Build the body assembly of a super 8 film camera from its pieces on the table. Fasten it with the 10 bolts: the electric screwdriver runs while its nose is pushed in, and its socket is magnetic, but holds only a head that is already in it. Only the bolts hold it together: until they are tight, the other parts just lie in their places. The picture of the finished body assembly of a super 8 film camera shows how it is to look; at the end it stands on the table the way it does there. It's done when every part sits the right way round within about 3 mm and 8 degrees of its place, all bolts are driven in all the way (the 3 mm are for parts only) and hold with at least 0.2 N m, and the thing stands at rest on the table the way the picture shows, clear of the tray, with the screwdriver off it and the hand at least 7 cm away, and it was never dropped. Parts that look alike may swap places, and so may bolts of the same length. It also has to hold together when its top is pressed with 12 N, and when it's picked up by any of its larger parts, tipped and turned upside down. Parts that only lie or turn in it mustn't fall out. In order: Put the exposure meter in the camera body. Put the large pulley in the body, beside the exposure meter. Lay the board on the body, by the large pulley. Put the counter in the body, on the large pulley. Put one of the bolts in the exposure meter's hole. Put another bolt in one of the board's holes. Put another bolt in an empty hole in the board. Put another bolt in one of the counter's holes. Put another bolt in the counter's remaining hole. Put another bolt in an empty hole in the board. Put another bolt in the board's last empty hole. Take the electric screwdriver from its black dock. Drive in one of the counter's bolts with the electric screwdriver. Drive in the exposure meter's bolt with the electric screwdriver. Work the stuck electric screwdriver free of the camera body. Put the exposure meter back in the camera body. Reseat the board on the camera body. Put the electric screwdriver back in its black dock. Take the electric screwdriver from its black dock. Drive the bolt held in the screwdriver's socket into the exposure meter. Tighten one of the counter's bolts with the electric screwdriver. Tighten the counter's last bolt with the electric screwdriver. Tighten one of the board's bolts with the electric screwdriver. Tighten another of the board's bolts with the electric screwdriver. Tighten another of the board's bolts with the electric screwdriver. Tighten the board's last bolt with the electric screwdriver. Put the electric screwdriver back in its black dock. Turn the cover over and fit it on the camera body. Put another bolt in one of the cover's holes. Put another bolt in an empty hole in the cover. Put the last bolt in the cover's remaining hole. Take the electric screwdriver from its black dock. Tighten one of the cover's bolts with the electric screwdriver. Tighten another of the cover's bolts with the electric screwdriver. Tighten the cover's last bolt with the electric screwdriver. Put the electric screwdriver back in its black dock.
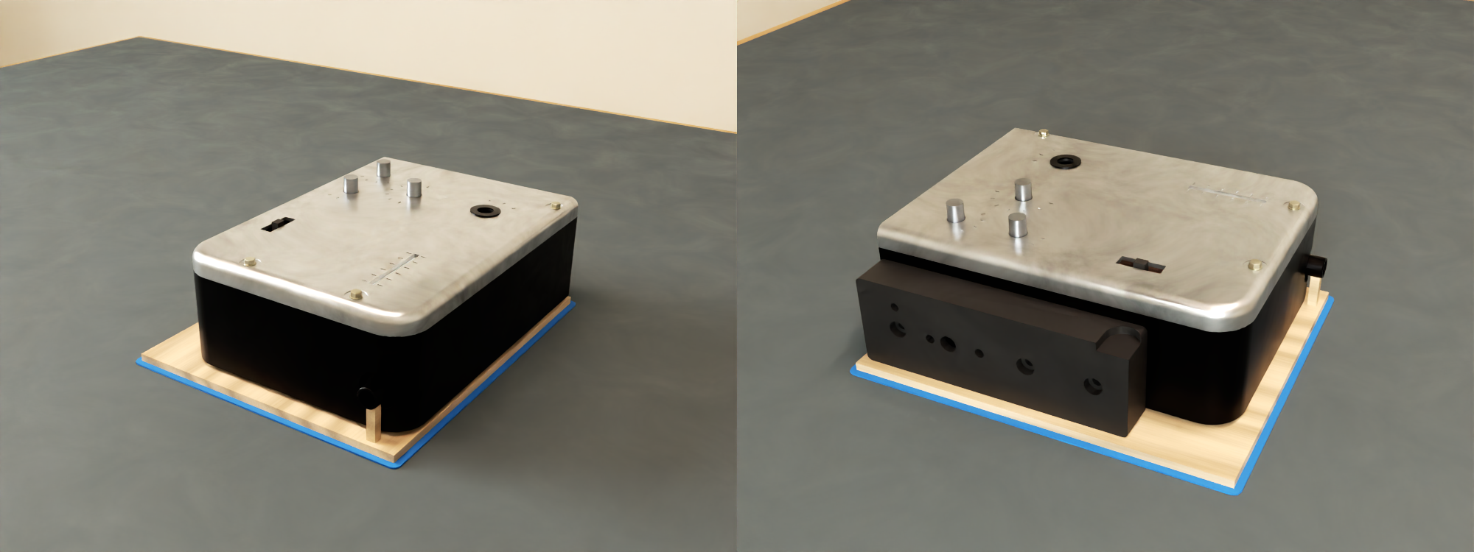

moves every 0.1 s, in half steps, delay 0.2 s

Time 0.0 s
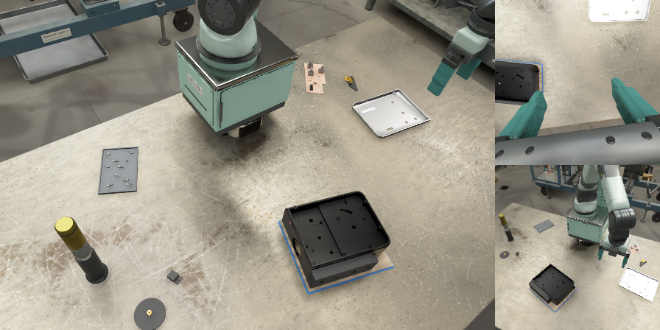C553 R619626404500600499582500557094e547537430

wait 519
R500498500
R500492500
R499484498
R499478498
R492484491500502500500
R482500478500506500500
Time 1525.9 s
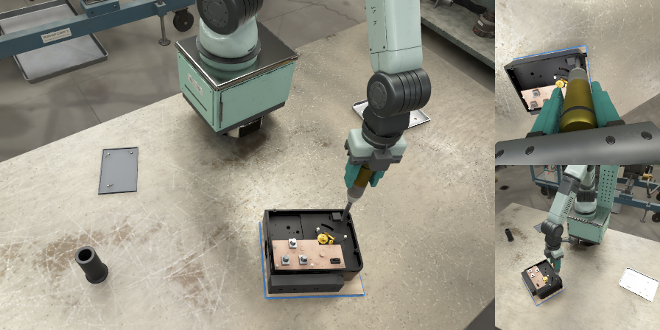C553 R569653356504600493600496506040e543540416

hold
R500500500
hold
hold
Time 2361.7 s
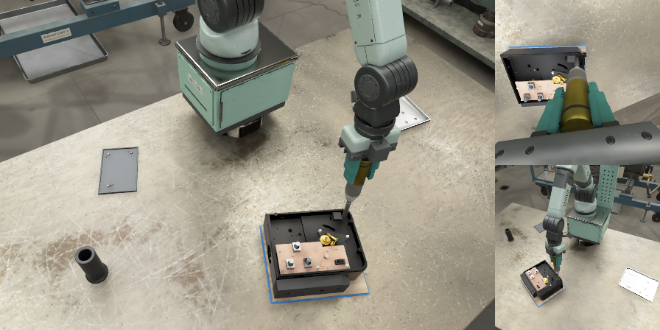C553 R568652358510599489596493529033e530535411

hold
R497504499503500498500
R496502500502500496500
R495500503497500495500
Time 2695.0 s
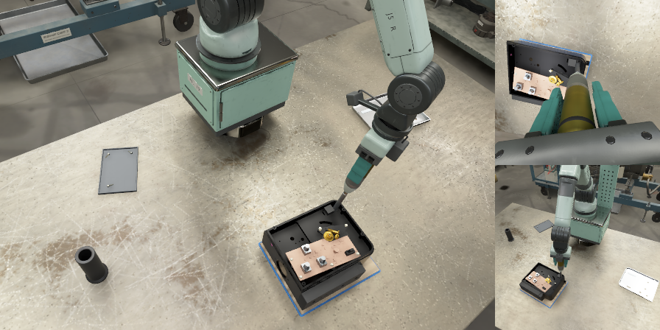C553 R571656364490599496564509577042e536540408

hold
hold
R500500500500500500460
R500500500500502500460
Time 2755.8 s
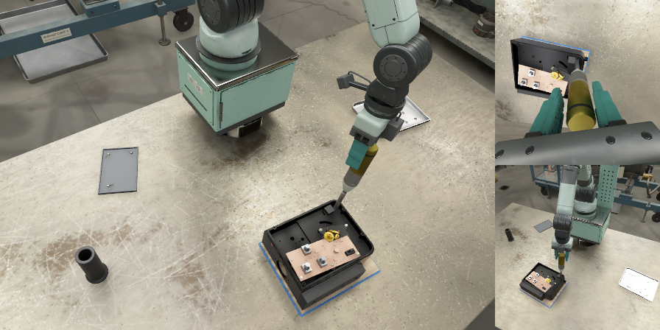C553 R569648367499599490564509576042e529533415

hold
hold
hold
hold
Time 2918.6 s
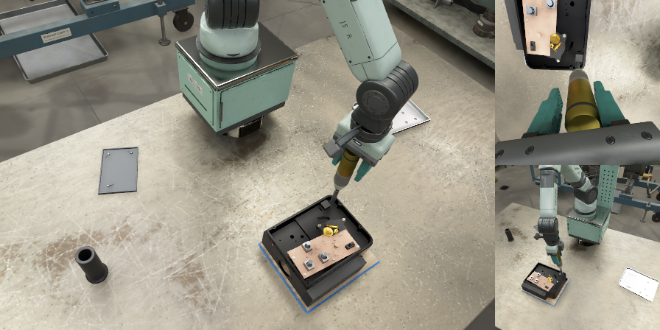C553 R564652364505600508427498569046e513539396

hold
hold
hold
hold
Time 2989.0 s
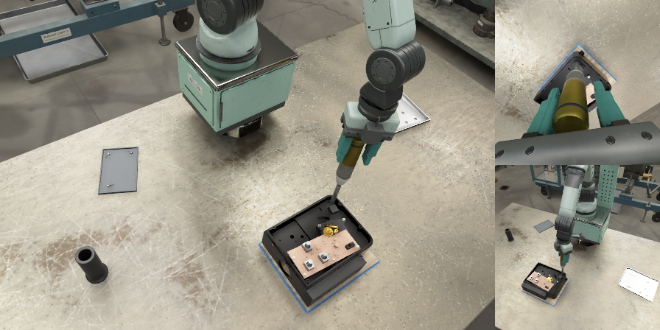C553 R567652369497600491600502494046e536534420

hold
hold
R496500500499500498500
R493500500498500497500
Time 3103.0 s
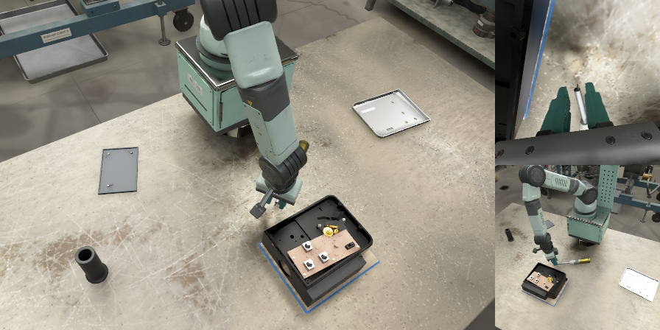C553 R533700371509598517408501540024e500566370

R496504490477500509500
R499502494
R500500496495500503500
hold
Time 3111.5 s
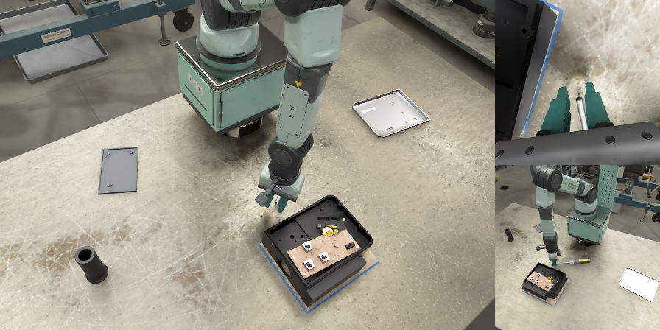C553 R532701369500600500408500540024e527562379

R497508499
R499510498
R499512498
R499512498
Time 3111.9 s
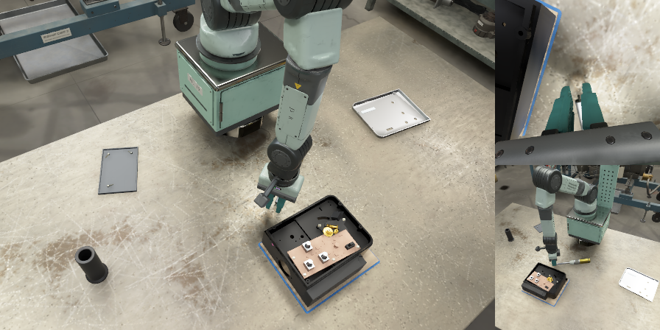C553 R532702369500600500408500540016e527562378

R500510500
R502506499
hold
R500500500500500500484
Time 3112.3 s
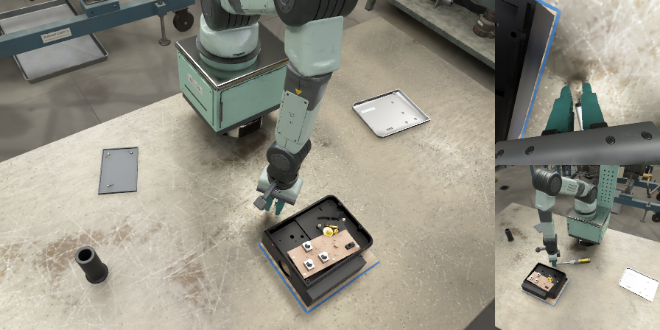C553 R532704368500600500408500540016e528564377

hold
hold
hold
hold
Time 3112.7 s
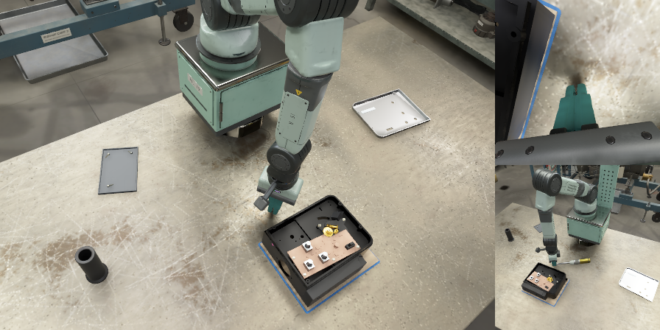C553 R532704368500600500408500540002e528565377

hold
hold
hold
hold
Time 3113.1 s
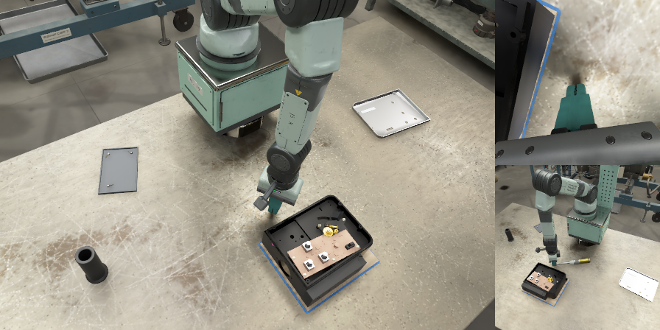C553 R532705368500600500409500541002e528565377

hold
hold
hold
hold
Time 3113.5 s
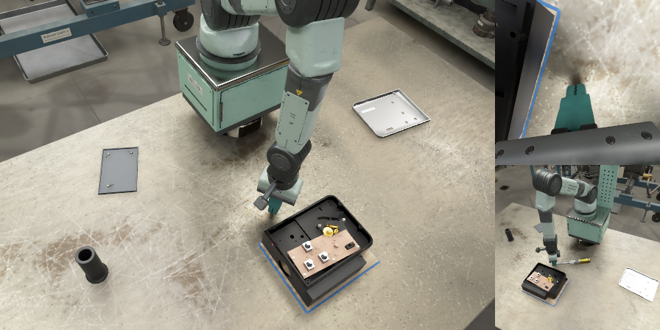C553 R532705368500600499409500541002e529565377

hold
hold
hold
hold
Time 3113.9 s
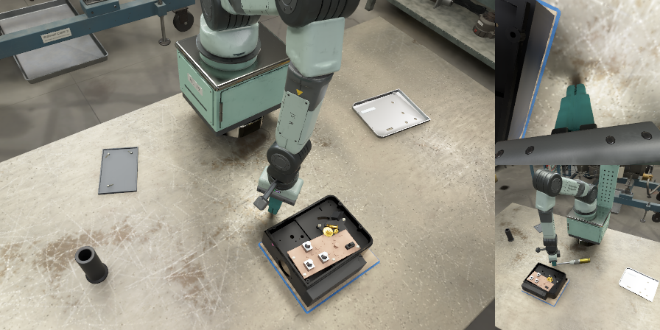C553 R532705368500600499409500541001e529565377

hold
hold
hold
hold
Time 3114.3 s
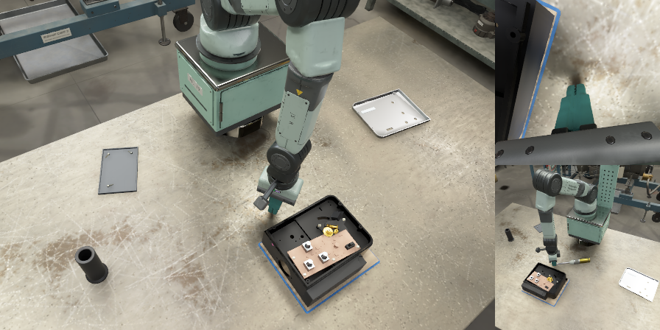C553 R532705368500600499409500541001e529565377

hold
hold
hold
R499500498
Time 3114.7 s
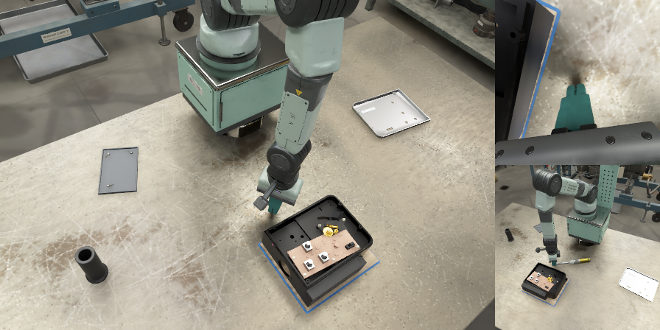C553 R532705368500600500409500541001e529565377

R498500497
R497500495
R497500495
R499500494500490500500
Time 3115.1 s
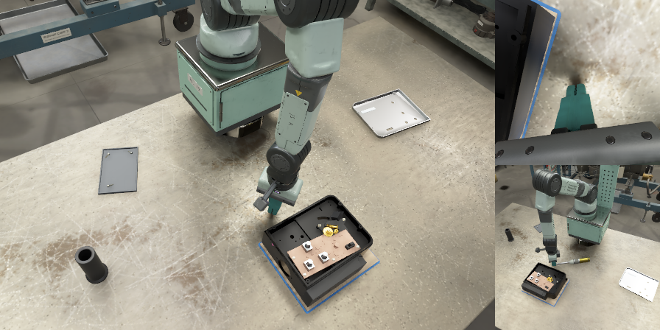C553 R532705368500600499409500541002e529565377

R500498496500478500500
R500500496500472500500
R501500497500472500500
R499500498500490500500
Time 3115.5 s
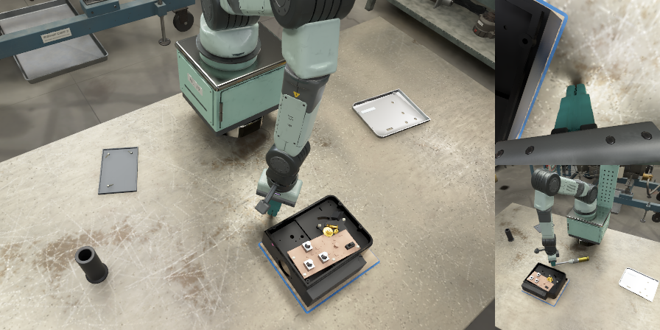C553 R532705367500600500405500531002e527565376

R497498499500510500500
R497498499500522500500
R497500499500526500500
R497500499500528500500
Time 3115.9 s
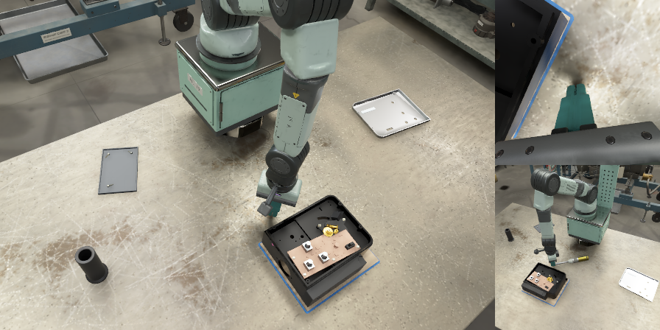C553 R531705367501600500405501530001e526565376

R496500498500528500500
R497498499500528500500
R497500499502526499500
R499500498502508499500
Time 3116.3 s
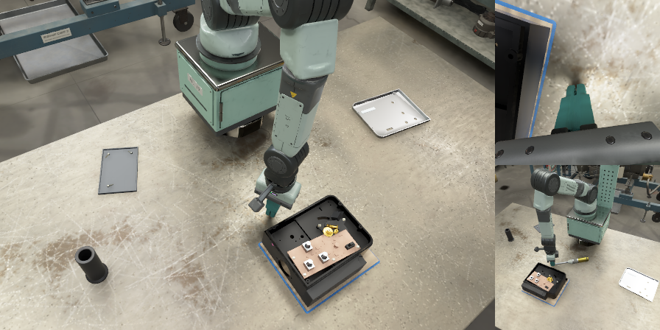C553 R531705366500600499413501549002e526565376

R501500497500488500500
R501498494498476501500
R500498496500472500500
R500500496500480500500
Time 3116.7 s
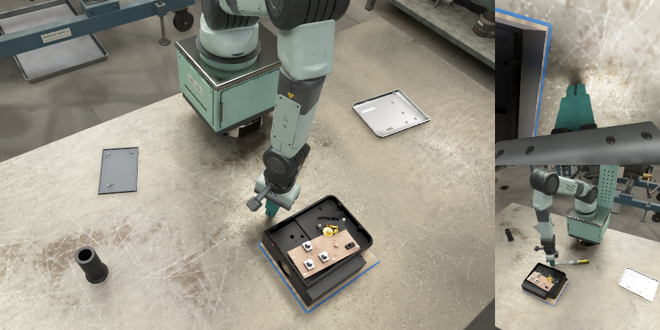C553 R531705366501600500413501550002e525565376

R500500496
hold
hold
R499500498
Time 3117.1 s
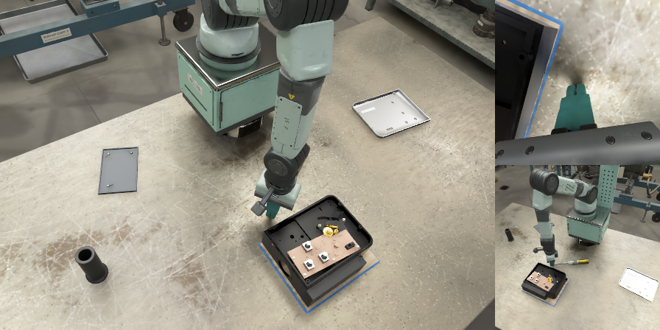C553 R531705365500600500408500540002e524565375

hold
hold
hold
hold
hold
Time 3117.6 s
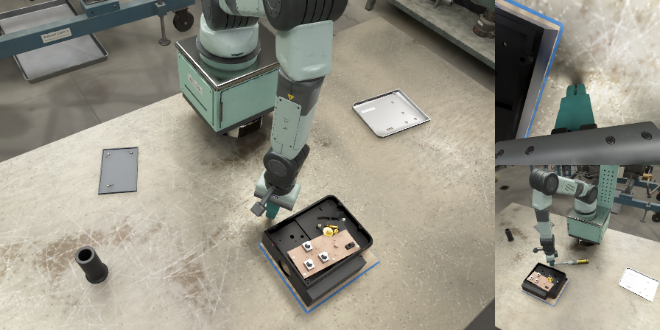C553 R531705365500600500408500540002e524565375

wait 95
R500500500500500500522
hold
hold
hold
hold
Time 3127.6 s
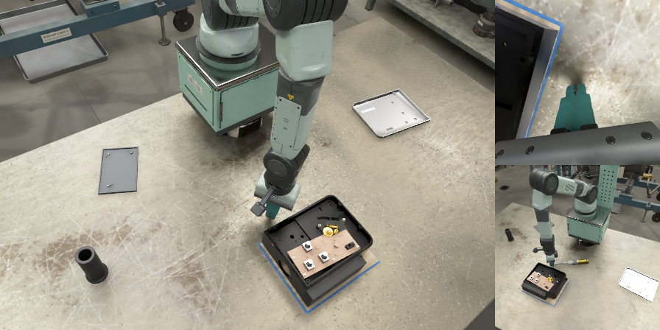C553 R531705365500600500408500540010e524565375

hold
hold
hold
hold
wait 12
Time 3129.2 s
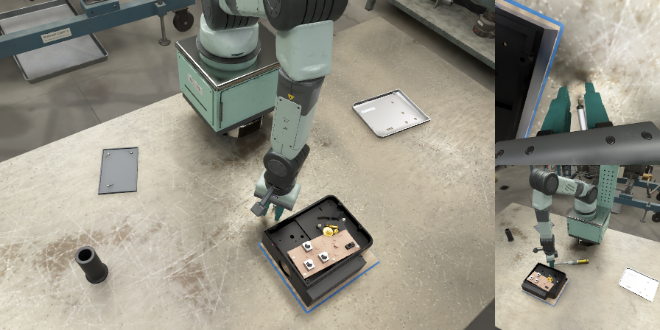C553 R531705365500600500408500540024e524565375

hold
hold
hold
hold
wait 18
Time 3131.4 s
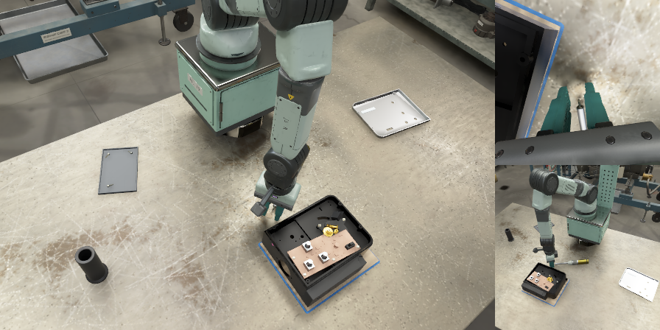C553 R531705365500600500408500540024e524565375

hold
hold
hold
hold
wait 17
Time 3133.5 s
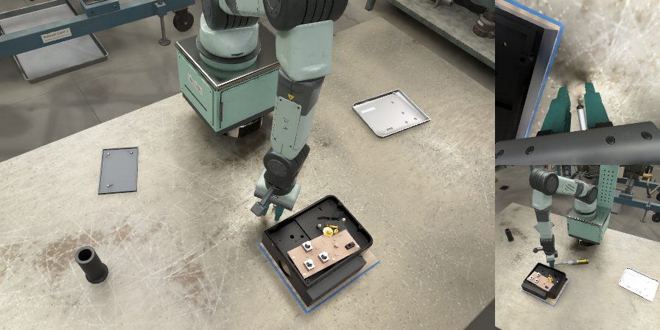C553 R531705365500600500408500540024e524565375

hold
hold
hold
hold
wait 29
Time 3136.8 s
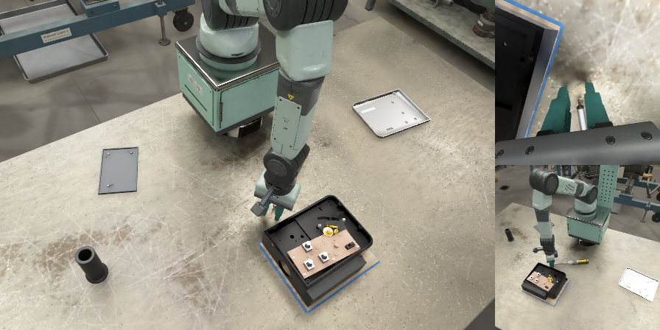C553 R531705365500600500408500540024e524565375

hold
hold
hold
hold
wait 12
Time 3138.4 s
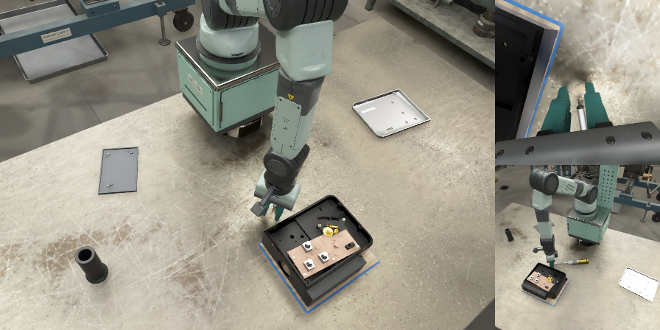C553 R531705365500600500408500540024e524565375

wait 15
R500498500
R500494500
R500488500
R500476500
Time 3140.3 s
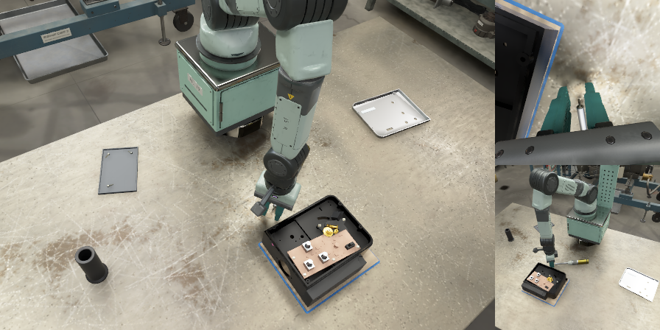C553 R531704365500600500408500540024e524565375

R501466502500502500500
R507460500500512500500
R514456496500522500508
R526444493500536500500
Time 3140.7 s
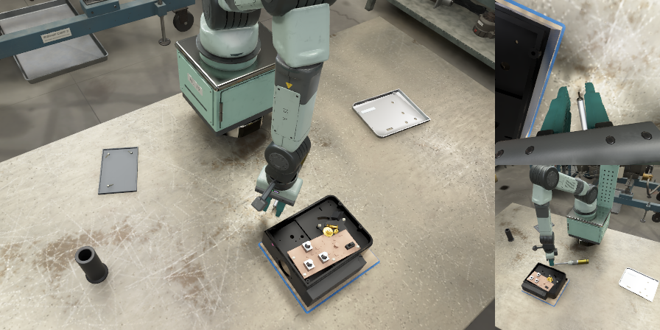C553 R531699365500600500409501541024e522561377

R535436492500548500500
R543432490500558500500
R546438488502562499500
R548446489502562499500
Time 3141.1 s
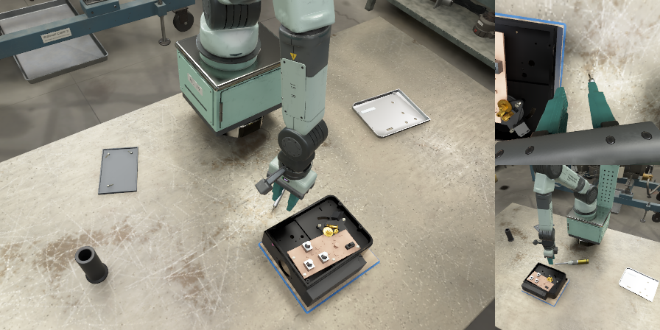C553 R537686364500600499426501567032e519552384

R548456489500562500500
R548468489500564500500
R549478491500564500500
R550488493501562502500
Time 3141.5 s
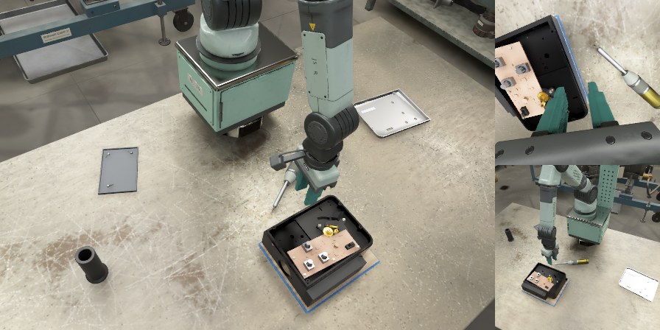C553 R548675361501600499465501594032e522545392

R551498492500562500500
R550512493500564500500
R548520494500564500500
R542524495500554500500
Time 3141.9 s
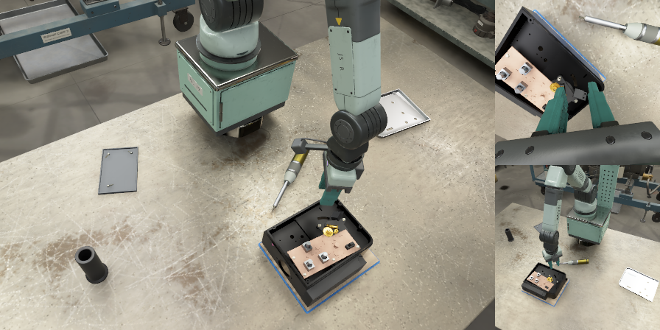C553 R558673359500600499512501599032e531546396

R536526497500546500500
R524522497500530500500
R513516499499516498500
R504514500
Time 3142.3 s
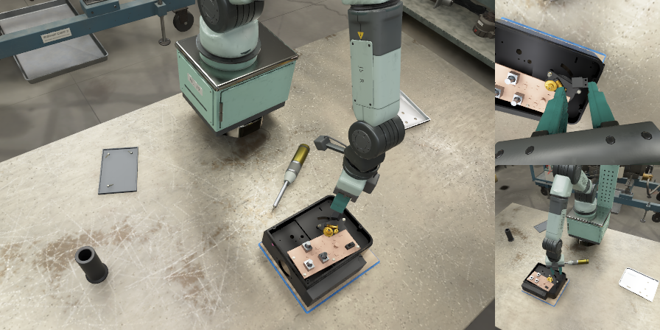C553 R567679358500600500550500587032e542552396

R501514502500502500500
R500510500
R500504500
R500502500
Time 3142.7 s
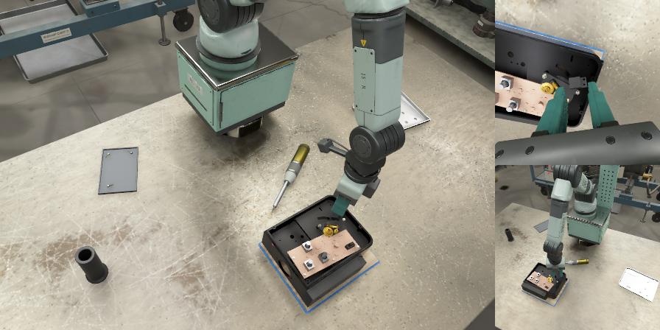C553 R568681358500600500553500585032e543554395

hold
hold
hold
hold
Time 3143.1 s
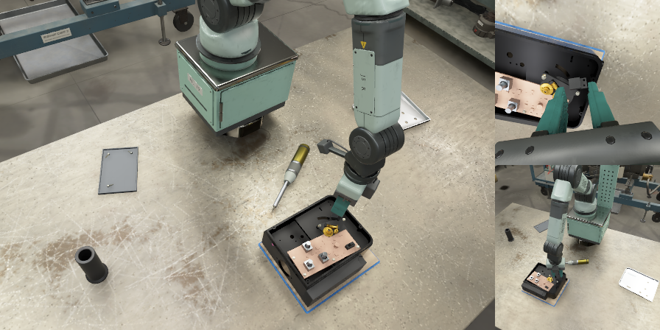C553 R568682358500600500553500585032e544554395

hold
hold
hold
hold
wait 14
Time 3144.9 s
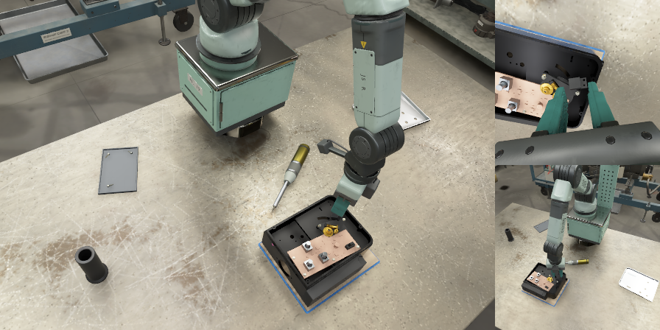C553 R568682358500600500553500585032e544554395

hold
hold
hold
hold
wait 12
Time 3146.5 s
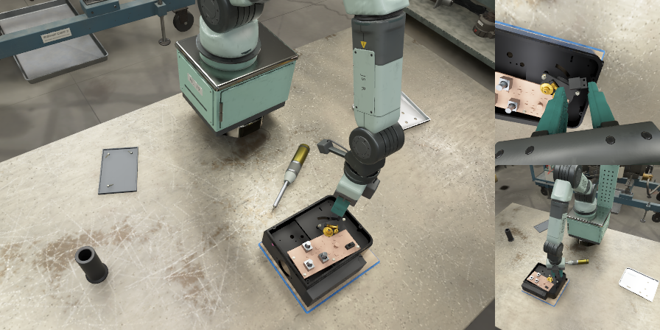C553 R568682358500600500553500585032e544554395

hold
hold
hold
hold
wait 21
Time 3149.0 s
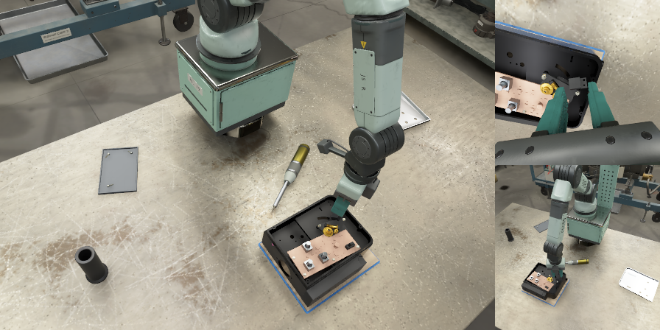C553 R568682358500600500553500585032e544554395

hold
hold
hold
hold
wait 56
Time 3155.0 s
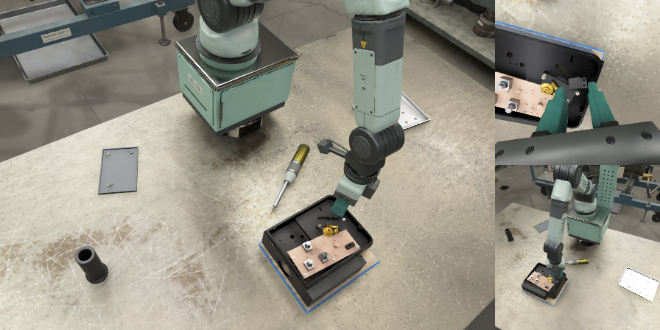C553 R568682358500600500553500585032e544554395

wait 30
R500500500500500500494
R499500498497500495500
R497502499491500489500
R496508500485502479500
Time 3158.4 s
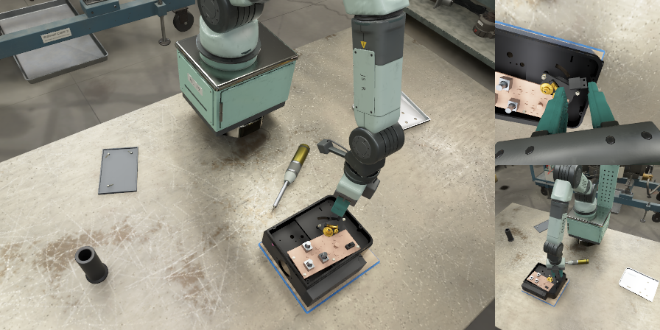C553 R568682358501600499553500585030e544554395

R494514499479504466500
R495514496477504467500
R500510496486502481500
R501510497494500490500
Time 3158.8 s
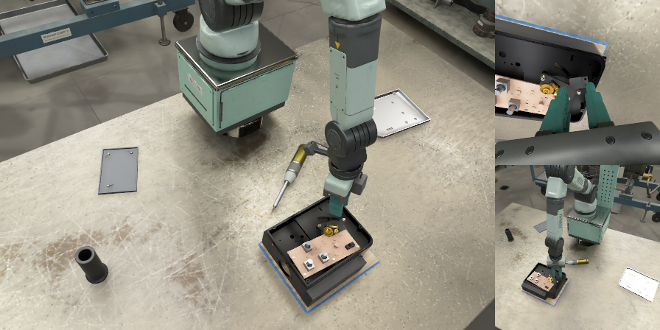C553 R567684358519597487555501584026e535552391

R502508499
R503506501
R502504499
hold
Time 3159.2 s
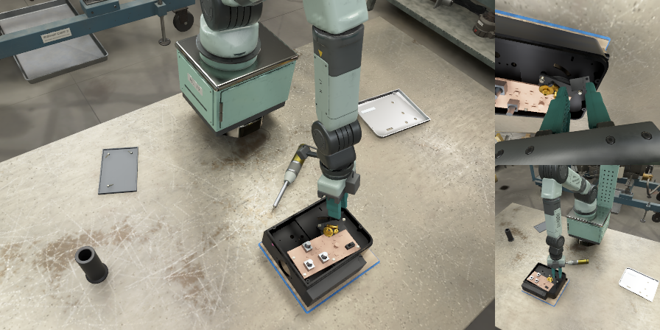C553 R567686357525595482555501584026e529554386

hold
hold
hold
hold
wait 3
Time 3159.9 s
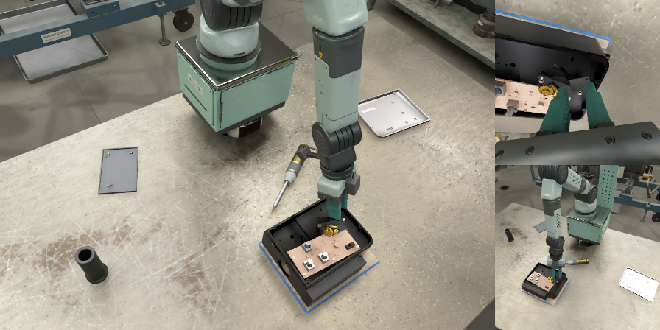C553 R567686357525595482555501584026e529554386

hold
hold
hold
hold
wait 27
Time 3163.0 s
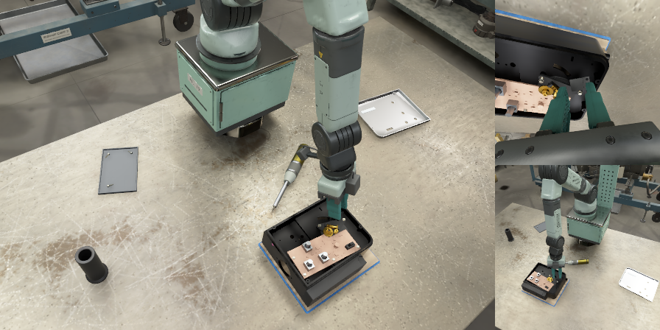C553 R567686357525595482555501584026e529554386

hold
hold
hold
hold
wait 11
